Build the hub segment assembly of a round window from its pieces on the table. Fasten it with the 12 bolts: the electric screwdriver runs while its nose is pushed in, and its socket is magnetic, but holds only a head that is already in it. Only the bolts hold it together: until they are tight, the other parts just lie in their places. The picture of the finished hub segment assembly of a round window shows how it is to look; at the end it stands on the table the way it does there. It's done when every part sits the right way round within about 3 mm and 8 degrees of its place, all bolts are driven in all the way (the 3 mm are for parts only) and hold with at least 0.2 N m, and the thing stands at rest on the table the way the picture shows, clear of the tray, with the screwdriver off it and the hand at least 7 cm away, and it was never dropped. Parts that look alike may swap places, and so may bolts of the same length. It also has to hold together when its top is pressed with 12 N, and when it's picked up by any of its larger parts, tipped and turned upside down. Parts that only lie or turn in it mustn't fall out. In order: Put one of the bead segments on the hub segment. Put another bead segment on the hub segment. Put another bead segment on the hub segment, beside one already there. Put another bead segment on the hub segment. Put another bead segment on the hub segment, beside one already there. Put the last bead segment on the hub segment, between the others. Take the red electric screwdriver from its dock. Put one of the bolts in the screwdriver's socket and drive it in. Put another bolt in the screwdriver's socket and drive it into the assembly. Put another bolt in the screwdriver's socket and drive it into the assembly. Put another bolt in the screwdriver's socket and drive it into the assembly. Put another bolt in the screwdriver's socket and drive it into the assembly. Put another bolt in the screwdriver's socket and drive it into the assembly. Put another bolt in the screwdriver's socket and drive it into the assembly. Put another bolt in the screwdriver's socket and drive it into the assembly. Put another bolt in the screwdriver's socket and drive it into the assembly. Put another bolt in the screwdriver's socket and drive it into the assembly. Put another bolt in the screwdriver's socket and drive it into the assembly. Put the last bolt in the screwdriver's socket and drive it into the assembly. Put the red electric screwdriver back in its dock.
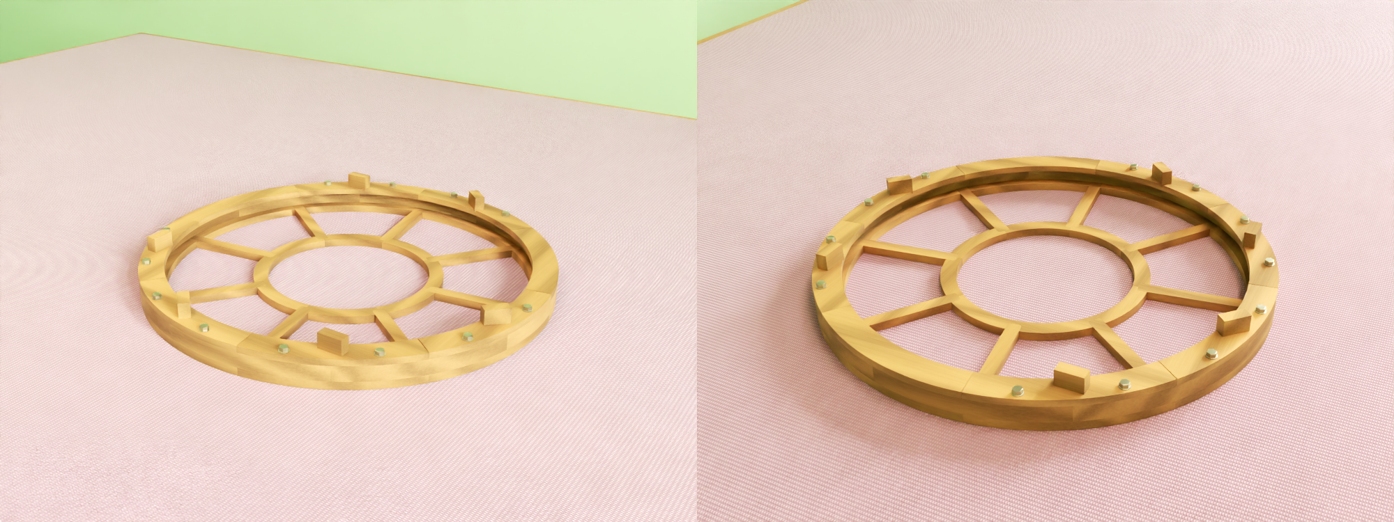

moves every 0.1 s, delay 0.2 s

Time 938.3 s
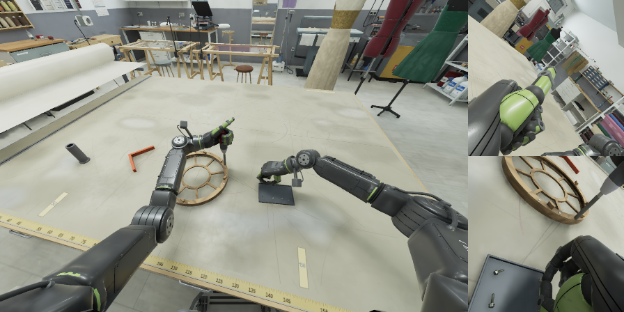C545 R532642350492600499409493541000t518541606i520553607m507545562r490543556l478542551e602585283 L500597370592503461461512409000t565405579i523467564m505469565r489470566l471455576e441607291 E500545

R491486496486517505500e500493505 L486506474515500491500e487515482
R491485496486517506500 L486509474515501491500e490512483
R492486496486518507500 L485511475515501491500
R492487496487518508500t502505497 L488505480511500493500e497507489
